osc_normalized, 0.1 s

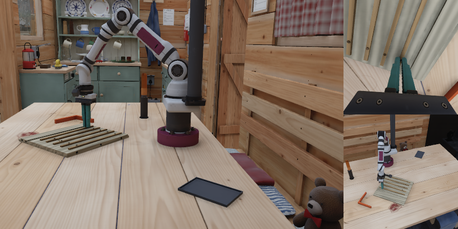R 385 -154 794, 0 0 -100, 90 -44 0, 5. Camera 188 1221 1149, -13 -97 -22, -99 12 2

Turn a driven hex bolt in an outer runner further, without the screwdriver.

[0.000, 0.000, 0.000, 0.000, 0.000, 0.000, 1.00]
